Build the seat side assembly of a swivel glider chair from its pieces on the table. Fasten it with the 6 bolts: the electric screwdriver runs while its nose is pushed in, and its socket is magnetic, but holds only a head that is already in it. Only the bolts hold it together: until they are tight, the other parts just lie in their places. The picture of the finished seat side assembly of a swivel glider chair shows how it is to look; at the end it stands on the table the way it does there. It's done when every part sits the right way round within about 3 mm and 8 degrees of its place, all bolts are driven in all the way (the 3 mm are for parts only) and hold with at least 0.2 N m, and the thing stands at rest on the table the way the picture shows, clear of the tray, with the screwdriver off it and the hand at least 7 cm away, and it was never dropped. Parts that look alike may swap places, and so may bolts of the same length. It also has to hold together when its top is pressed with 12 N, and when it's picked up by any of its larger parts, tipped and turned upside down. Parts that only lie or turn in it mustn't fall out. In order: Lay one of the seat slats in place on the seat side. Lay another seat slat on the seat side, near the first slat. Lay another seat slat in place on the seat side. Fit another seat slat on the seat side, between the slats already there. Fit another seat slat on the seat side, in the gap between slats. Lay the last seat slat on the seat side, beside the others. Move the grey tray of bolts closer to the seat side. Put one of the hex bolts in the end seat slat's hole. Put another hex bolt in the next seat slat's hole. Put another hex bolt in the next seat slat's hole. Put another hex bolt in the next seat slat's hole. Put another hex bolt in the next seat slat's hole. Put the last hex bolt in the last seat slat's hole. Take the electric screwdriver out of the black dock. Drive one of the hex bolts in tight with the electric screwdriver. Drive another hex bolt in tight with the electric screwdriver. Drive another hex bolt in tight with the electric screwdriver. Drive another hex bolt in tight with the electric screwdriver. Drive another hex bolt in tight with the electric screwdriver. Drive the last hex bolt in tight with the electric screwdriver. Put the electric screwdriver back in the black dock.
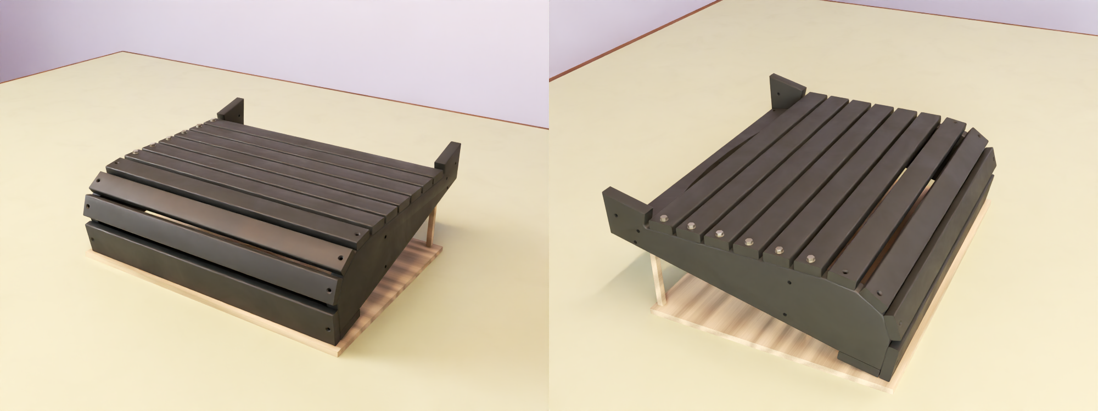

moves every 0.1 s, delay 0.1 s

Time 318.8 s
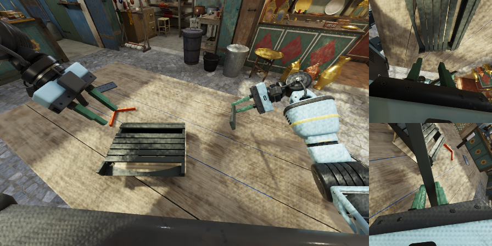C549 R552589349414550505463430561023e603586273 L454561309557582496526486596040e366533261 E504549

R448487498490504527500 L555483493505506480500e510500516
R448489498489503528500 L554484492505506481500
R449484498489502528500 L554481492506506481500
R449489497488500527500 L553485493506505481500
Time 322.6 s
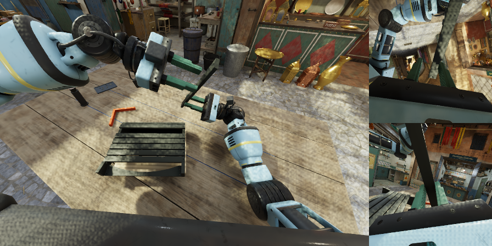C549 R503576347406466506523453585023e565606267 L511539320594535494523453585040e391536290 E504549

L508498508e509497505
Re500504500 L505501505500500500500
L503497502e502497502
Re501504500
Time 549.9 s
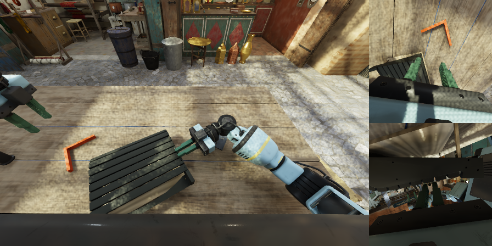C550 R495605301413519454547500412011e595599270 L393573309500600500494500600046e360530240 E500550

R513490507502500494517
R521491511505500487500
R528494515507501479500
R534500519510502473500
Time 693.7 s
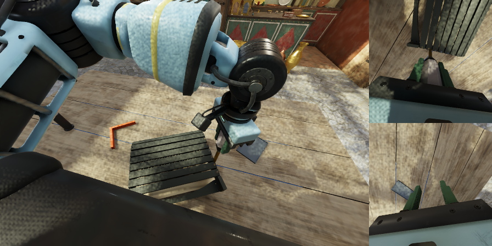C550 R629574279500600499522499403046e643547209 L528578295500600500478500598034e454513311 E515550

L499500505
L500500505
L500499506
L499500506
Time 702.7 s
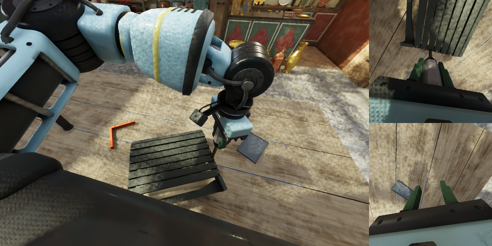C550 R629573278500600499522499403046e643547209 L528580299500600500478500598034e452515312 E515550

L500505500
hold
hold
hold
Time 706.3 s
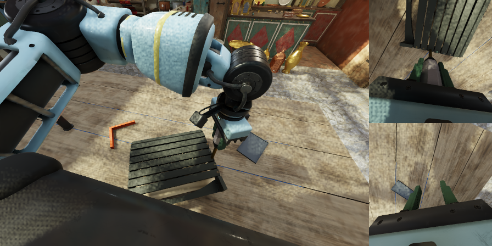C550 R629573278500600499522499403046e643547209 L528581299500600500478500598034e452516312 E515550

hold
hold
hold
L500505500
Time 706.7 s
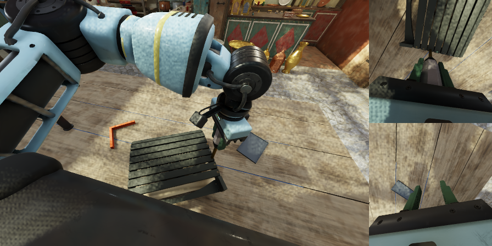C550 R629573278500600499522499403046e643547209 L528581299500600500478500598034e453516312 E515550

hold
hold
hold
L500505500
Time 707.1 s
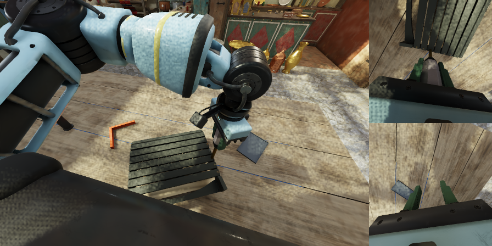C550 R629573278500600499522499403046e643547209 L528581299500600500478500597034e453516312 E515550

hold
hold
hold
hold
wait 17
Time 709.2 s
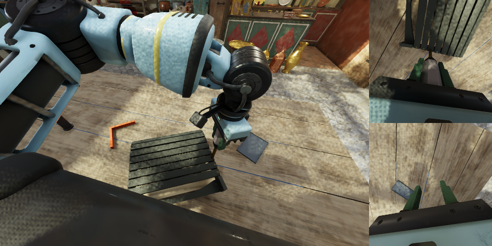C550 R629573278500600499522499403046e643547209 L528581299500600500478500598034e453516312 E515550

hold
hold
hold
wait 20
L500504500
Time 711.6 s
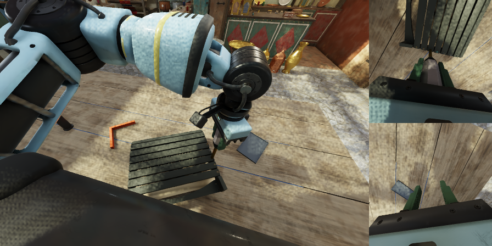C550 R629573278500600499522499403046e643547209 L528581299500600500478500598034e453516312 E515550

L500502500
L500499500
L500495500
L500492500
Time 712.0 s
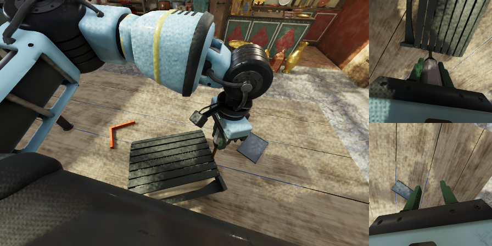C550 R629573278500600499522499403046e643547209 L528580299500600500478500598034e452516312 E515550

L500489500
L499489501
L498493502e498493499
Re500497499 L498496503
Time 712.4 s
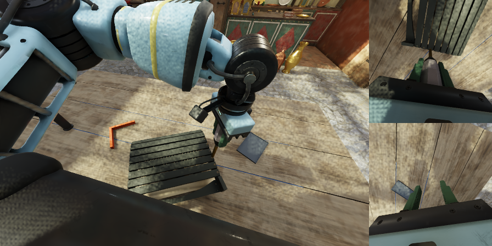C551 R629574279500600499522499403046e643547209 L528577299500600500479500598034e452514312 E515550

Le499497499
L499501500
hold
hold
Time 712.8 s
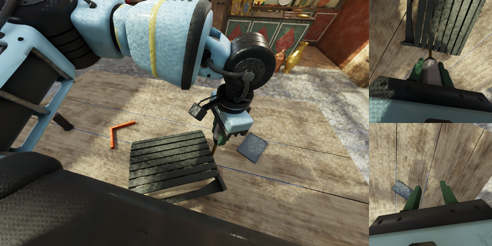C551 R629574279500600499522499403046e643547209 L527577300500600500479500598034e451514312 E515550

hold
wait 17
L500499502
L500500504
L499500506
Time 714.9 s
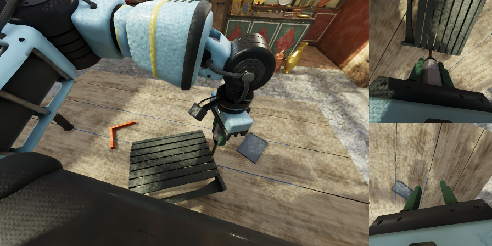C550 R629574279500600499522499403046e643547209 L527577300500600500479500598034e451514312 E515550

L499500506
L499500506
L499500505
L499499505
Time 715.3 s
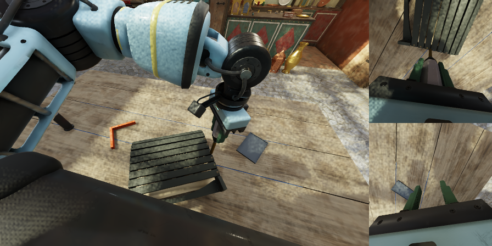C550 R629574279500600499522499403046e643547209 L527578303500600500479500598034e451515312 E515550

L499499506
L499500506
L499500504
L500500502
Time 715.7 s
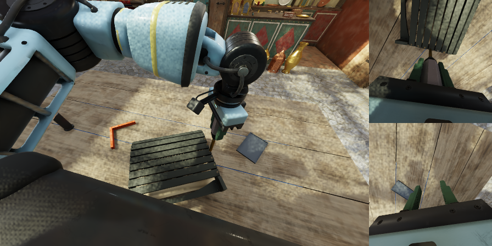C550 R629574279500600499522499403046e643547209 L527578305500600500479500598034e450515312 E515550

L500501500
hold
L500501500
L500501500
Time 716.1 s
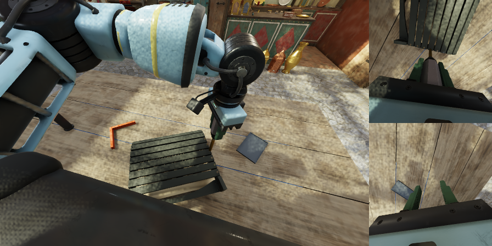C550 R629574279500600499522499403046e643547209 L526579306500600500479500598034e450516313 E515550

L500502500
L500502500
L500499500
hold
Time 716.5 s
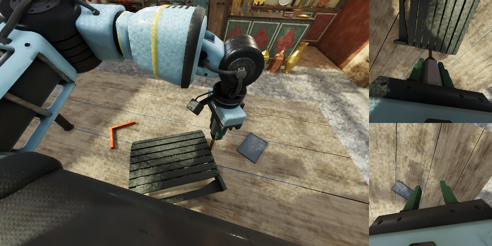C550 R629574279500600499522499403046e643547209 L527579306500600500479500598034e450516313 E515550

hold
hold
hold
hold
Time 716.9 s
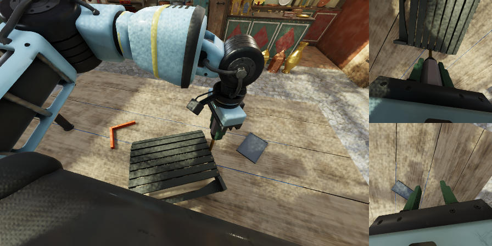C550 R629574279500600499522499403046e643547209 L527579306500600500479500598034e450516313 E515550

hold
hold
L499499499500496500500
L499499499500488500500
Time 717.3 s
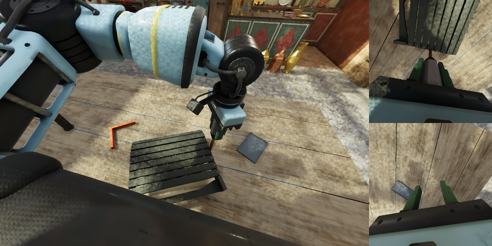C550 R629574279500600499522499403046e643547209 L526579306500600500478500598034e450516313 E515550

L499500499500483500500
L499500499500482500500
L500499498500482500500
L501499498500481500500
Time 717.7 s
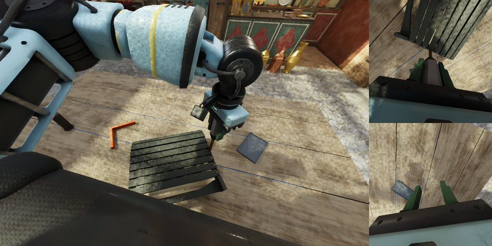C550 R629574279500600499522499403046e643547209 L526579306500600500455500589034e449515312 E515550

L502499499500481501500
L502499500500481500500
L502499500500490500500
L502499501500505500500
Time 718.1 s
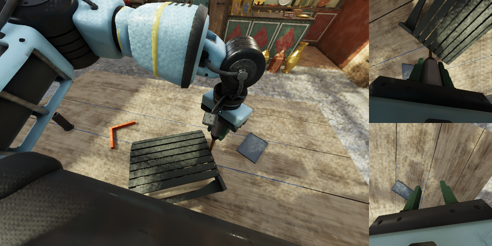C550 R629574279500600499522499403046e643547209 L527579305500600500433500574034e450514312 E515550

L501499501500516500500
L500499502500519499500
L500499502500519499500
L499499502500518499500
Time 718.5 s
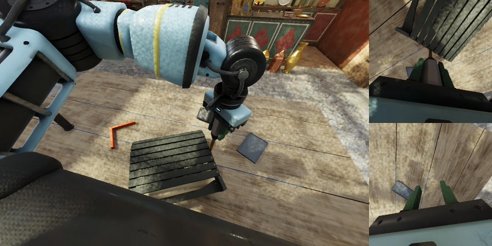C550 R629574279500600499522499403046e643547209 L527579306499600500450500587034e451515312 E515550

L499499501500518499500e497500500
L499499500500519499500
L499499499501515500500
L500500499
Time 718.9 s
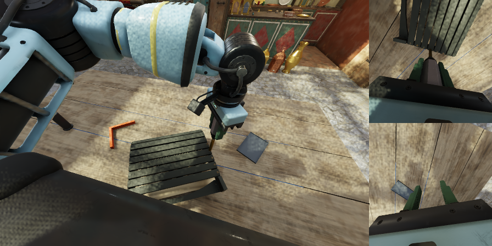C551 R629573278500600499522499403046e643547209 L526578306500600500476500597034e450515312 E515550

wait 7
L500500500
L500501500
L500502501
hold
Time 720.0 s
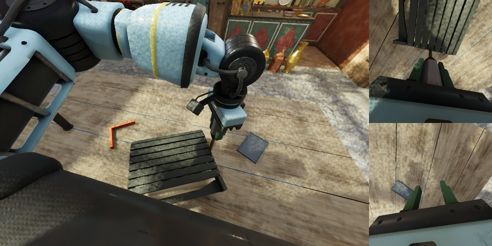C550 R629573278500600499522499403046e643547209 L526579306500600501478499598034e450515312 E515550

L500503501
hold
hold
L500502499
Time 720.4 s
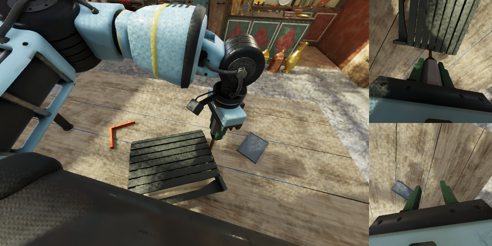C550 R629573278500600499522499403046e643547209 L526579306500600500478500598034e450516313 E515550

hold
L501502498
L501503499
L500504501
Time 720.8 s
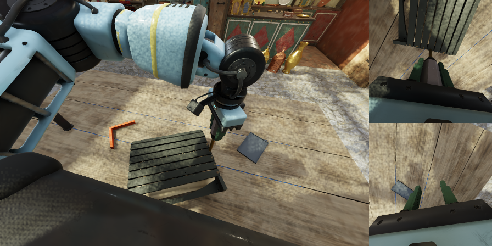C550 R629573278500600499522499403046e643547209 L526579306500600501478499598034e450515312 E515550

L500504501499501499500
L500505501
L500505500
hold
